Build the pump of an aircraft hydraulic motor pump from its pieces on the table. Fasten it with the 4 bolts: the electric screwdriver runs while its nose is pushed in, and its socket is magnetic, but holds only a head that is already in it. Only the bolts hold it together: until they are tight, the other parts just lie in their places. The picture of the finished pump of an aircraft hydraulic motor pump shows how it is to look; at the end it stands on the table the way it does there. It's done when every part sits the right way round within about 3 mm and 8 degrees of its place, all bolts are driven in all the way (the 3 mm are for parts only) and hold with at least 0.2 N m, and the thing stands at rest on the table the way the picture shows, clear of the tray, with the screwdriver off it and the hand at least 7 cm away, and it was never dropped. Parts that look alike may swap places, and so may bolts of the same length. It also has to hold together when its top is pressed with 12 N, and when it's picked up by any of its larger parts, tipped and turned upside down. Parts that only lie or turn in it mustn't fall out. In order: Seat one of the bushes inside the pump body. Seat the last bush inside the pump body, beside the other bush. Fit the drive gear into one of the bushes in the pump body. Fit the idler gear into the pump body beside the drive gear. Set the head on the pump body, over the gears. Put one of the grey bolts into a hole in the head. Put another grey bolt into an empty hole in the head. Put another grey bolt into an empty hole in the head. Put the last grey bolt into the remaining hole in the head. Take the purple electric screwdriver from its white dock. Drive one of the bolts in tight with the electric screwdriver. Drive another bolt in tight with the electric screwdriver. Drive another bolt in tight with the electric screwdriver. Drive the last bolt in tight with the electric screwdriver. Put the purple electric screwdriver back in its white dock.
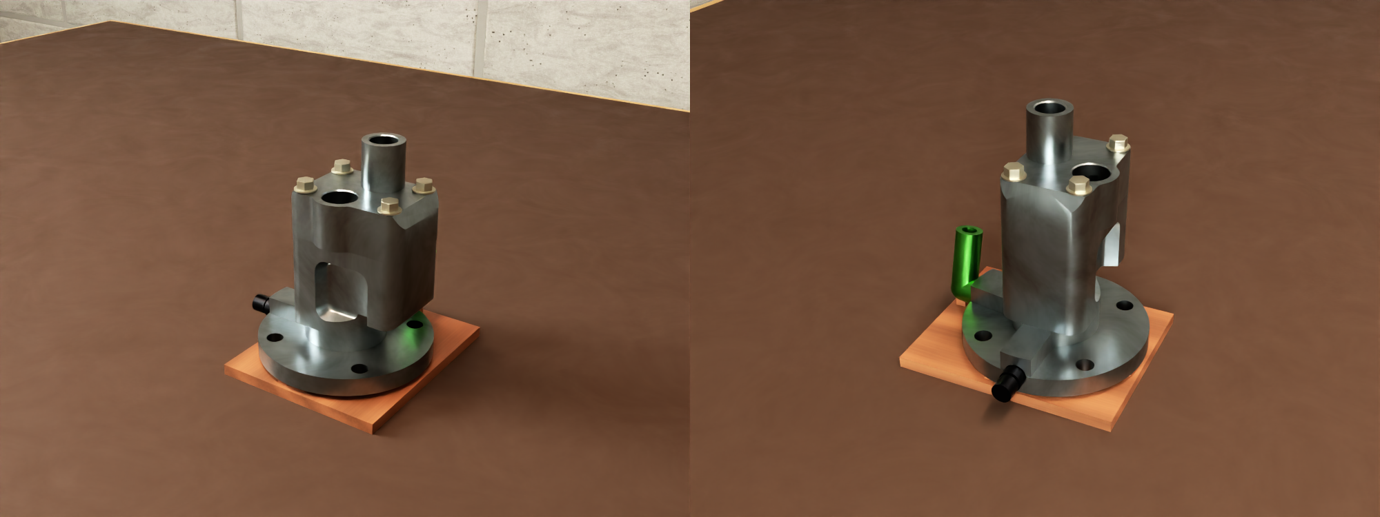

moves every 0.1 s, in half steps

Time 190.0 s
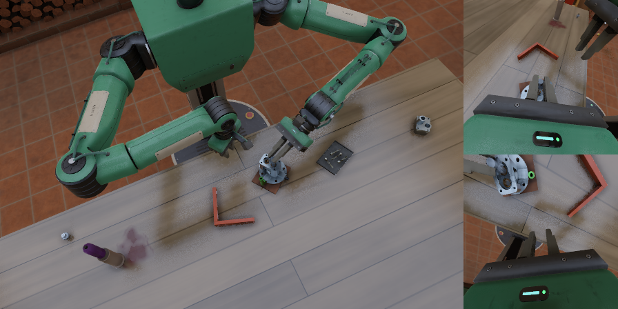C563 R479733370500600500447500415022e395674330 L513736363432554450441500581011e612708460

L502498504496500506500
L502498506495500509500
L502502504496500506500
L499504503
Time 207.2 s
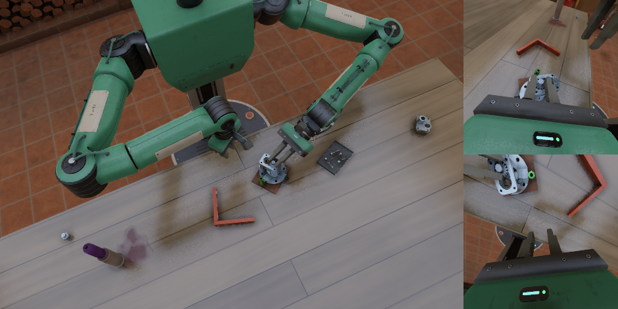C563 R479733370500600500447500416027e395673330 L514744364430549449441499581018e611712463

R473498488499502498497 L498476501
R451496478499506498500 L499460503
R430496469500510500500 L504446505
R414496468500514500500 L523438512
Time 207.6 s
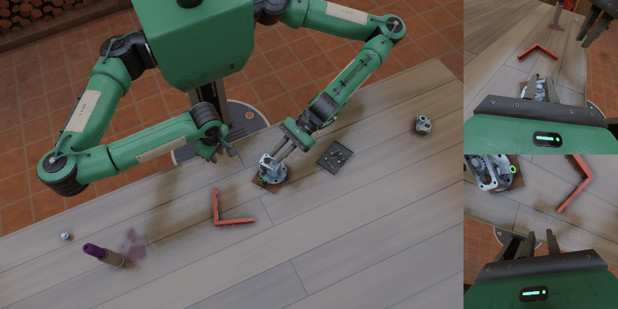C563 R467733365501600500442500419024e383674332 L515735364430549449441499581018e612709464

R406494469500516500500 L545440524
R403494468500518500500e386500539 L564456533
R404496465499520503500 L579480536
R403498462499522503500 L580498533
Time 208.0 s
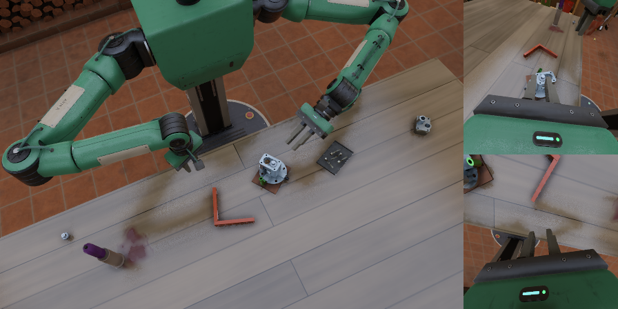C563 R447732357500600500431500427024e359674340 L530728371430550449441500581018e615700477

R399500459500524500500 L572508530
R395500458500524500500 L556502524
R393502459500524500500 L540500517
R396504460499524503500 L522500510
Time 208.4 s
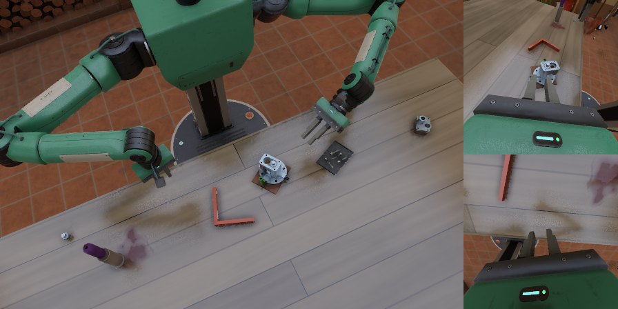C563 R425732348501600500419501441024e335677355 L541729375430549449441500581018e615697489

R399506459499526503500 L508500503
R402508460500526500500
R400508465500526500500
R398508466498526501500e447516578 L499498503
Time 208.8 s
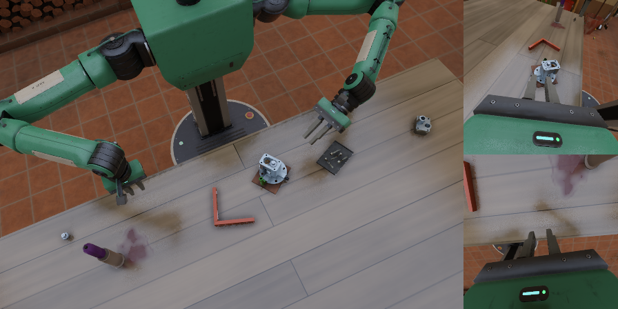C563 R404734340501600500410501457024e319679373 L541729375430550449441500581018e615697489

R398508461499526503500
R401508458501526502500
R404506459500526500500
R403510462498526501500e475510552
